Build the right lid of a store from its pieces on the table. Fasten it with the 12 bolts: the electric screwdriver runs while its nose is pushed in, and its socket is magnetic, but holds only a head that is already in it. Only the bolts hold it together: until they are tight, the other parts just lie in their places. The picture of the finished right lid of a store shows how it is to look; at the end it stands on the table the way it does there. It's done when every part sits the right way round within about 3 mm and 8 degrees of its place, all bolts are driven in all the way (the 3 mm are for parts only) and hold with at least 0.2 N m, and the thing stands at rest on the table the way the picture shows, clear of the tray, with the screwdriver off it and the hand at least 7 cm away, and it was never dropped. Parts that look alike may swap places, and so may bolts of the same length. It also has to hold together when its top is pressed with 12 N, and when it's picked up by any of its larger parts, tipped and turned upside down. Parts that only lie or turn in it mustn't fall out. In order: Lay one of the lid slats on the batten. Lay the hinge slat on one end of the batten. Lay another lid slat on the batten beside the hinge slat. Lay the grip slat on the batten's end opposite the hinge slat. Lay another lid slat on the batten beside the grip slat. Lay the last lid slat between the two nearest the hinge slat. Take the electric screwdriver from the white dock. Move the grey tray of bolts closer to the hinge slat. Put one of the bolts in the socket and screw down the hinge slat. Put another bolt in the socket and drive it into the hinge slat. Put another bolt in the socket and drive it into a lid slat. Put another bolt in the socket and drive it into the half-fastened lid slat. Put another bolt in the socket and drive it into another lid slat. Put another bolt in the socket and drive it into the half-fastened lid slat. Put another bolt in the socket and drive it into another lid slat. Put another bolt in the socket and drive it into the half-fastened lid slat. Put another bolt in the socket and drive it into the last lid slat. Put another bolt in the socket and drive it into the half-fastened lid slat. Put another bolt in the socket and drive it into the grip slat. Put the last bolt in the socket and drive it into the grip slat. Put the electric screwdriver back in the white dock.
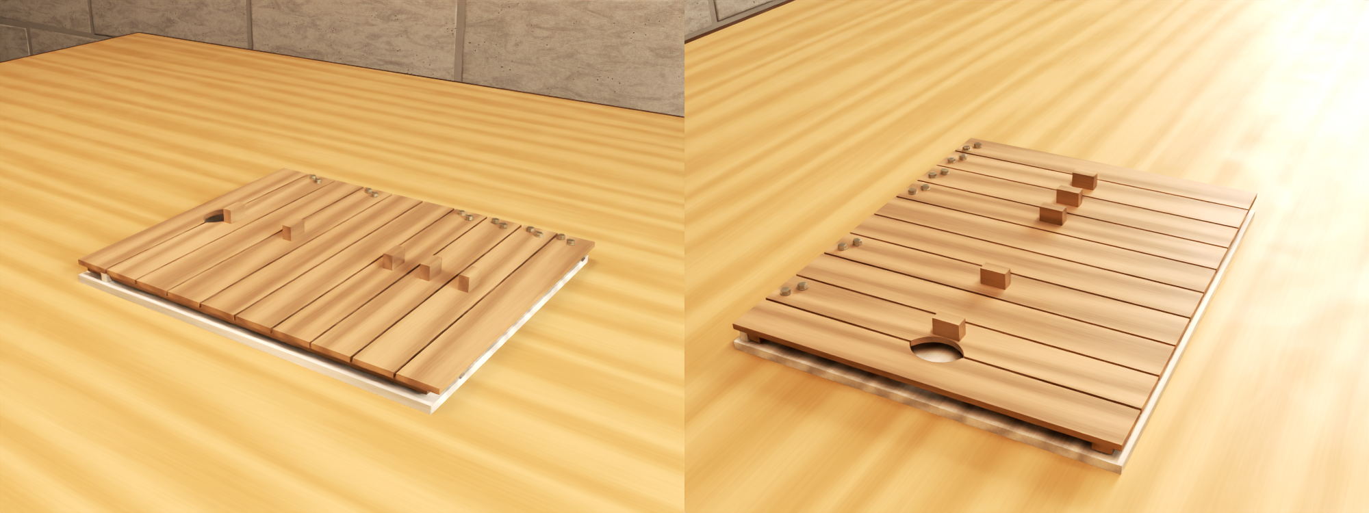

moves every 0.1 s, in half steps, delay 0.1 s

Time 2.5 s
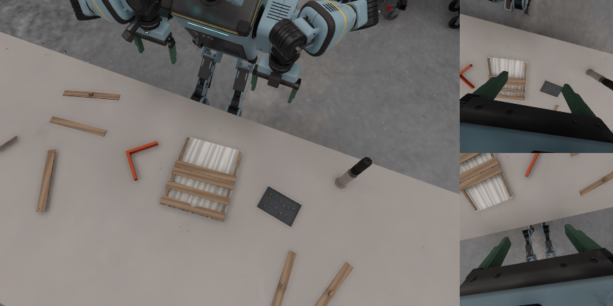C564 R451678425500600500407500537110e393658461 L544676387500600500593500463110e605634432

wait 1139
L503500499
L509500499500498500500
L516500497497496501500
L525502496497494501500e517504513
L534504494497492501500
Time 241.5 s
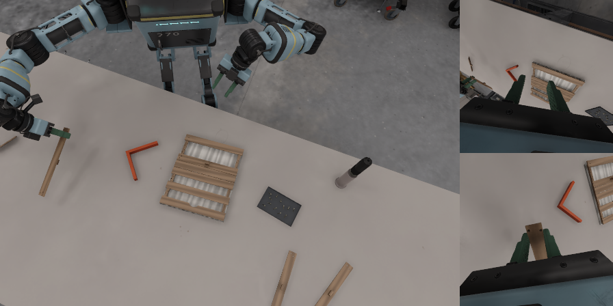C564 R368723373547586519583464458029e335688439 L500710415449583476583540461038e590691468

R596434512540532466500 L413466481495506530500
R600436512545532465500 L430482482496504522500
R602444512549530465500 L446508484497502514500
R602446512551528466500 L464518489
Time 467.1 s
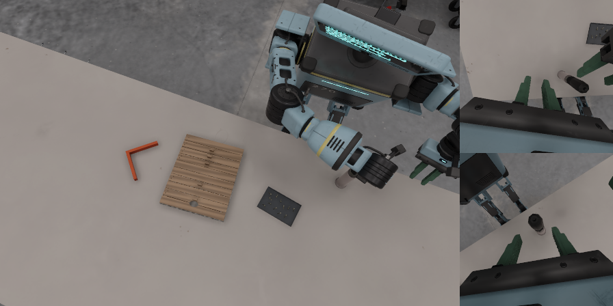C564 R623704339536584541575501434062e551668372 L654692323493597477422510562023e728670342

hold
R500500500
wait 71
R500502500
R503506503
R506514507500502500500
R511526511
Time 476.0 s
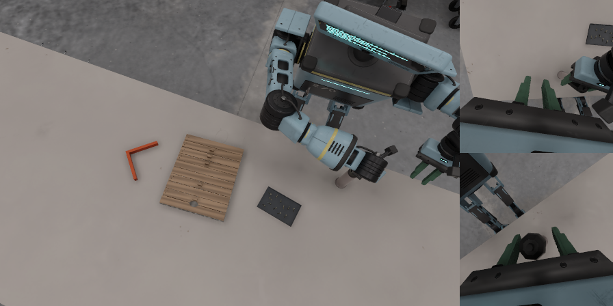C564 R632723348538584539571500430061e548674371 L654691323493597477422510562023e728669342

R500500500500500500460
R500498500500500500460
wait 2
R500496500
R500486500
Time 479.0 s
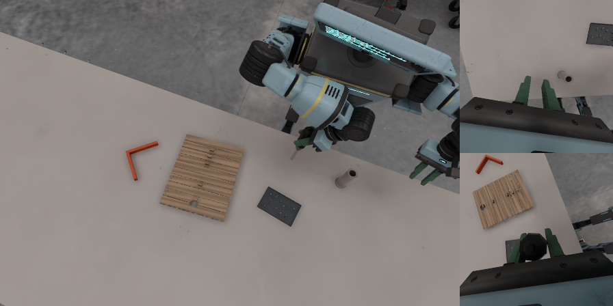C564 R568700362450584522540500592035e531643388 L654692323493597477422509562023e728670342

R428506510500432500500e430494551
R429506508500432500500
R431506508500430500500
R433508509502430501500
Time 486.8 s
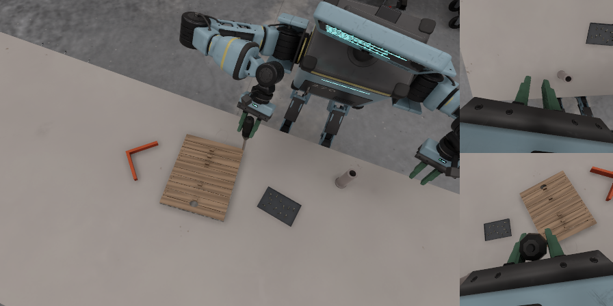C564 R525705368472584452414500550035e481666443 L654692323493597477422509562023e728670343

B493480502
B491476502
B490472503
B489469503
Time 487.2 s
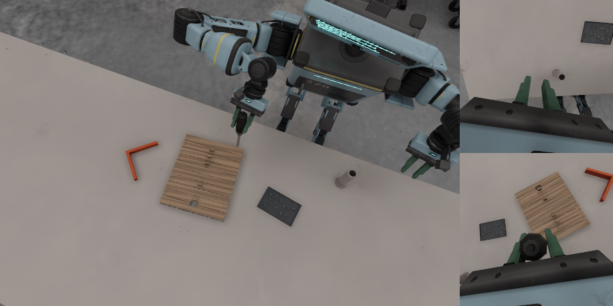C564 R519706373473584452413500550035e475666448 L648692329493597477422509562023e722670349

B488467503
B487465503
B487464504
B487463504
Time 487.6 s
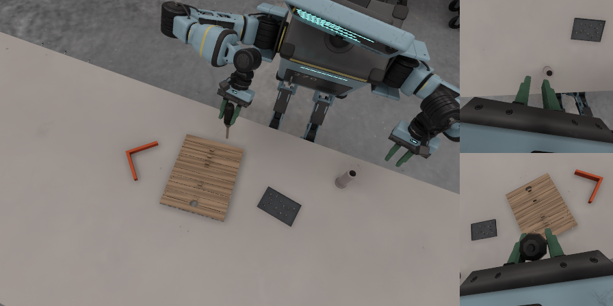C564 R508706381473584452413500549035e463666456 L637692339494597477421509561023e711670359

B487462504
B487463503
B487464503
B488466503
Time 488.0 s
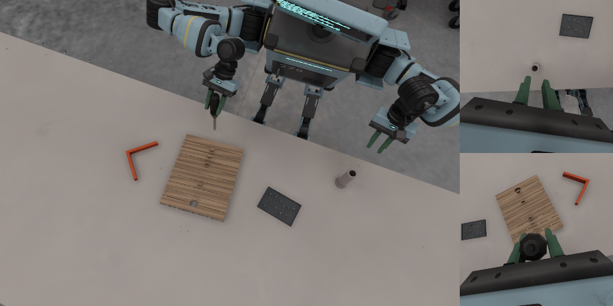C564 R496706391474584452412500548035e450666465 L625692350494597477421509560023e699670371

B489469503
B490472503
B491475503
B492479502
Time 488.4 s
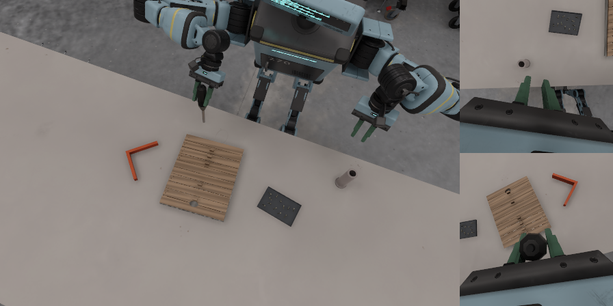C564 R485706399474584451412500547035e438666473 L615692359494597477420510560023e688670381

B494484501
B496489501
B498493501
hold
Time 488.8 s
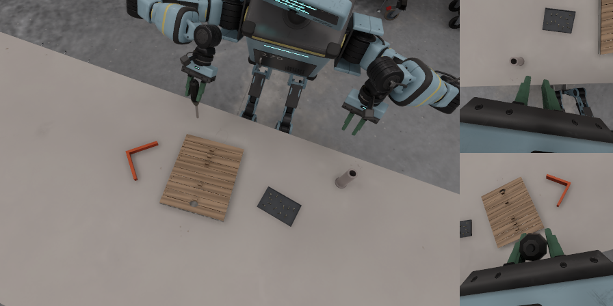C564 R479706404475583451412500547035e432666477 L609692365494597477420510559023e682670387

B499495500
B499490501
B499483502
B498477502
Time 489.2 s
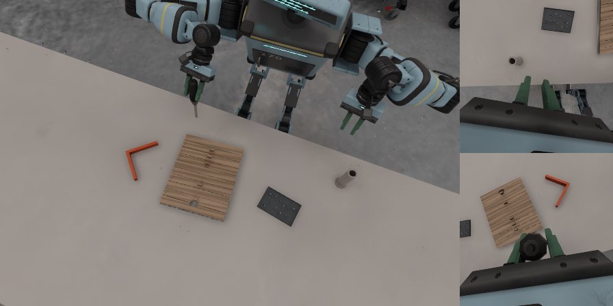C564 R478705404474583451411500547035e430666478 L608692365494597477420509559023e680670388

B498472502
B498468502
B497466503
B497465503
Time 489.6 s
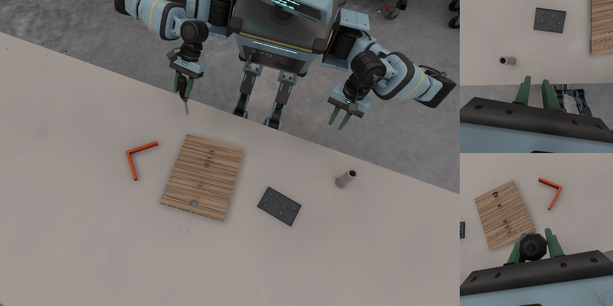C564 R467705408475583451411500546035e419666481 L598692370494597477419509559023e670670393

B497466503
B498467502
B498470502
B498474502
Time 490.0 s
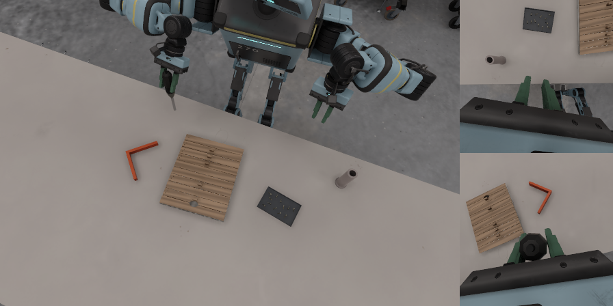C564 R454706413475584451411500545035e405666485 L584692376495597477419510558023e657670399

B498479502
B499485502
B500492501
hold
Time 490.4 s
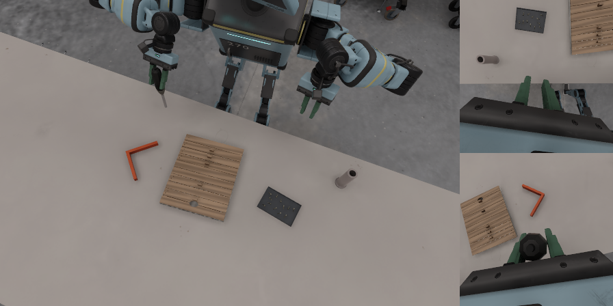C564 R445706416476584451411500545035e397666488 L576692380495597476419510557023e649670403

hold
hold
hold
hold
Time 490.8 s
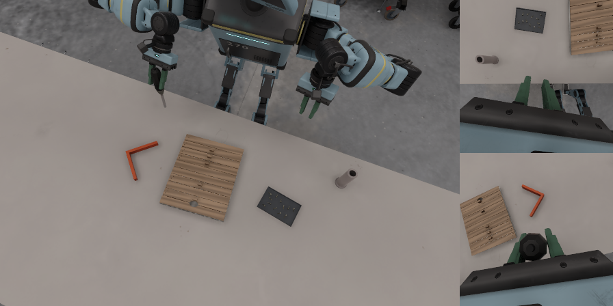C564 R445705416475584451411500545035e396666488 L576692379495597477419509557023e648670403

hold
hold
hold
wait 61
L500500500500500500504
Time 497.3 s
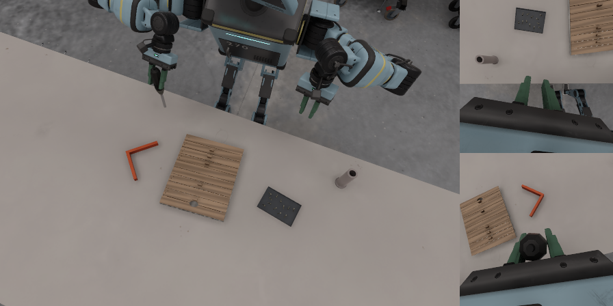C564 R445706416476584451411500545035e396666488 L576692379495597477419509557023e648670403

L500506496502496501500
L499514487502488501512
L494530470505476504500
L490546453506464507515
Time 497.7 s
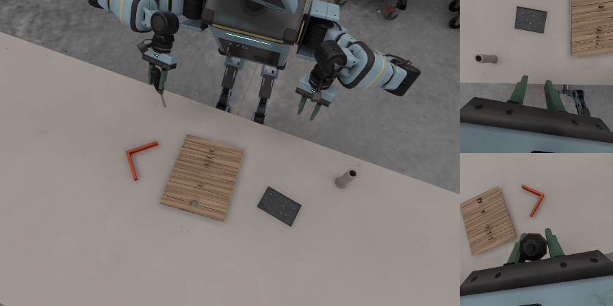C564 R445705416475584451411500545035e396666488 L576693378495597477416509554039e648670403

L488562440508454507500
L485570431510446508516
L485574426511442511500
L483574425509440510516e470524478
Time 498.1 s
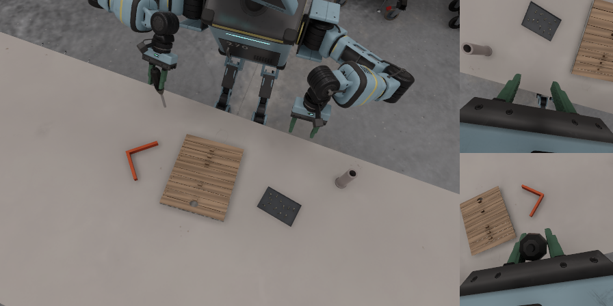C564 R445706416475584451411500545035e396666488 L573705366497598482403502524069e644675399

L485574426508440507500
L485574426509440505513
L483576425509440505500
L482576423509440503507
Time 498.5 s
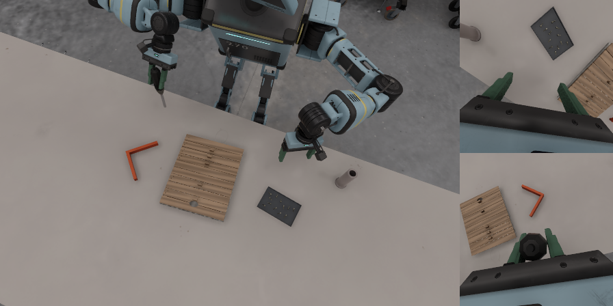C564 R445705416475584451411500545035e396666488 L570722350498599489402496479097e637681394

L482574423507442503500
L484572423507442503505e433524475
L484572428507442503500
L485570431506442500500
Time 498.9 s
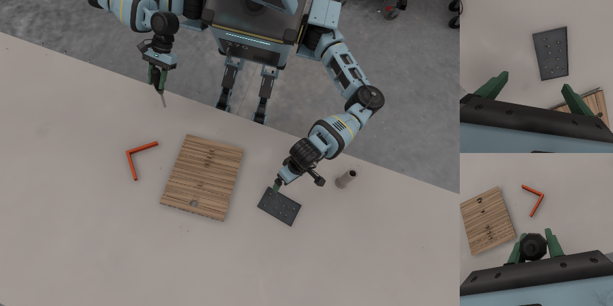C564 R445706416475584451411500545035e396666488 L566738333499600496421497439109e623688388

L487562442504454500500
L489554460502468501500
L496542477500482500500
L499532491
